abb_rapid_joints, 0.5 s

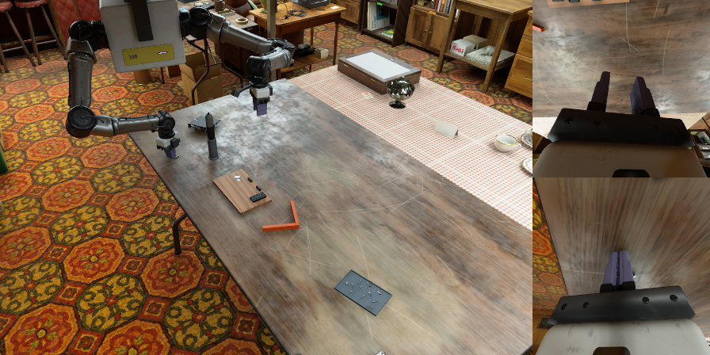R joints 55 15 -111 110 48 -77 65, 273 4 15, 0 0 -100, -66 75 0, 2. L joints 51 60 -46 109 75 -104 130, 480 367 283, 0 0 -100, -100 -1 0, 35. Torso joints 720. Base. Camera 1881 -34 1083, -76 23 -62, 30 95 -2
T_ROB_R: MoveAbsJ [55.5,15.0,-110.7,109.6,47.9,-77.4,65.0], vmax, fine, tool0;
T_ROB_R: g_MoveTo 1.8;
T_ROB_L: MoveAbsJ [51.0,59.7,-45.8,108.5,75.0,-103.9,130.4], vmax, fine, tool0;
T_ROB_L: g_MoveTo 34.7;
Set_torso [720.4];
Set_base [0.0,0.0,0.0];

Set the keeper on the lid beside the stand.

T_ROB_R: MoveAbsJ [58.5,16.3,-107.1,116.6,49.0,-81.7,68.8], vmax, fine, tool0;
T_ROB_R: g_MoveTo 0.3;
T_ROB_L: MoveAbsJ [49.8,58.4,-45.4,110.8,76.9,-99.0,115.2], vmax, fine, tool0;
T_ROB_L: g_MoveTo 20.3;
Set_base [0.0,-0.1,0.0];
